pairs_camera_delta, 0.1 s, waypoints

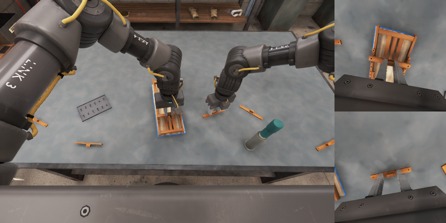R 225 -3 742, 0 53 85, 94 -30 19, 36. L 8 5 697, 1 55 84, -99 13 -7, 17. Base. Head 0 58. Camera 651, 0 -53 -85

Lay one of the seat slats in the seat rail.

R: position x=+0 y=+1 z=+2 rotation rx=-0.3 ry=-0.1 rz=-0.2 grip=-23 | L: position x=+0 y=+3 z=+4 rotation rx=+0.1 ry=+0.0 rz=+0.0 grip=-7 | base forward=+0 left=+0 turn_left=+0.0 | head pan=-0.3 tilt=+0.1
